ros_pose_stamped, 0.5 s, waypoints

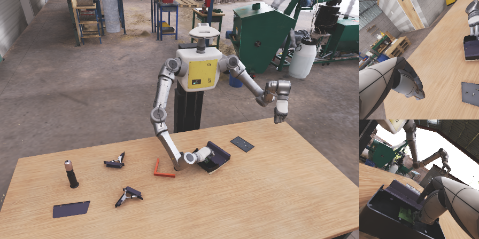R 599 -112 812, -20 54 -82, -27 77 58, 17, tips 14 24 135, 17 67 135, 7 47 80, -11 43 71. L 613 324 1017, 0 0 -100, -90 43 0, 0, tips 19 -45 122, 20 -54 123, 7 -48 70, -11 -46 62. Base. Camera 1574 -662 1892, -77 27 -58, 30 95 4
right_pose: {position: {x: 0.5987, y: -0.1118, z: 0.8122}, orientation: {x: 0.161, y: -0.939, z: -0.298, w: 0.057}}
right_gripper: {position: 0.0165}
right_thumb: {thumb_x: 0.0142, thumb_y: 0.0244, thumb_z: 0.1352}
right_index: {index_x: 0.0169, index_y: 0.0668, index_z: 0.1352}
right_middle: {middle_x: 0.0070, middle_y: 0.0475, middle_z: 0.0795}
right_ring: {ring_x: -0.0109, ring_y: 0.0432, ring_z: 0.0714}
left_pose: {position: {x: 0.6135, y: 0.3241, z: 1.0171}, orientation: {x: -0.534, y: 0.845, z: 0.000, w: 0.001}}
left_gripper: {position: 0.0000}
left_thumb: {thumb_x: 0.0187, thumb_y: -0.0448, thumb_z: 0.1220}
left_index: {index_x: 0.0199, index_y: -0.0542, index_z: 0.1226}
left_middle: {middle_x: 0.0070, middle_y: -0.0479, middle_z: 0.0704}
left_ring: {ring_x: -0.0109, ring_y: -0.0460, ring_z: 0.0621}
base: {forward: 0.0000, left: 0.0000, turn_left: 0.000}

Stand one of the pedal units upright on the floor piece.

right_pose: {position: {x: 0.6012, y: -0.1184, z: 0.8686}, orientation: {x: 0.162, y: -0.939, z: -0.298, w: 0.056}}
right_gripper: {position: 0.0070}
right_thumb: {thumb_x: 0.0158, thumb_y: 0.0333, thumb_z: 0.1346}
right_index: {index_x: 0.0166, index_y: 0.0668, index_z: 0.1348}
right_middle: {middle_x: 0.0069, middle_y: 0.0475, middle_z: 0.0790}
right_ring: {ring_x: -0.0109, ring_y: 0.0432, ring_z: 0.0715}
left_pose: {position: {x: 0.6130, y: 0.3238, z: 1.0176}, orientation: {x: -0.534, y: 0.845, z: 0.000, w: 0.001}}
left_thumb: {thumb_x: 0.0187, thumb_y: -0.0487, thumb_z: 0.1210}
left_index: {index_x: 0.0208, index_y: -0.0506, index_z: 0.1207}
left_middle: {middle_x: 0.0069, middle_y: -0.0480, middle_z: 0.0699}
left_ring: {ring_x: -0.0109, ring_y: -0.0458, ring_z: 0.0614}
